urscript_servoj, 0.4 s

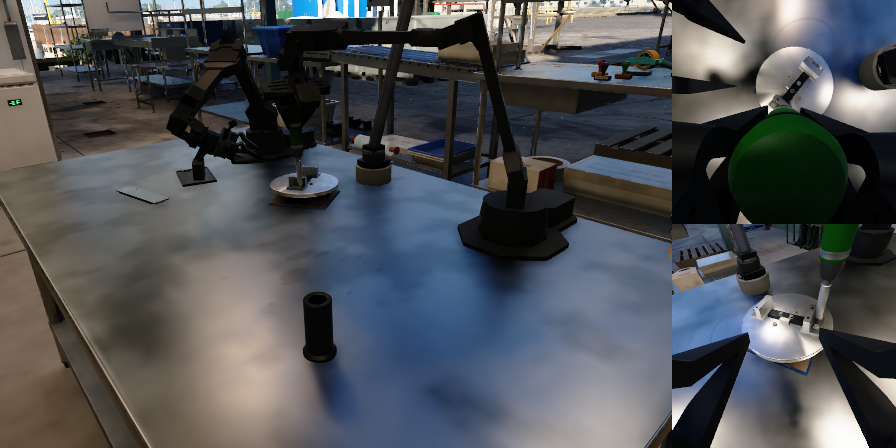R joints 36 40 71 55 100 61, 320 -75 119, -77 44 -46, 50 87 -2, 64. L joints 58 19 70 17 79 -53, 271 18 203, -14 -32 -94, -94 34 2, 29. Camera 915 945 438, -58 -71 -40, -77 64 -3
servoj([0.6328, 0.6939, 1.2440, 0.9628, 1.7461, 1.0640]) # right
rq_move(9) # right
servoj([1.0189, 0.3381, 1.2242, 0.2914, 1.3806, -0.9241]) # left
rq_move(143) # left

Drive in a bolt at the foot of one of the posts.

servoj([1.0179, 0.3445, 1.2250, 0.2900, 1.3812, -0.9327]) # left
rq_move(181) # left
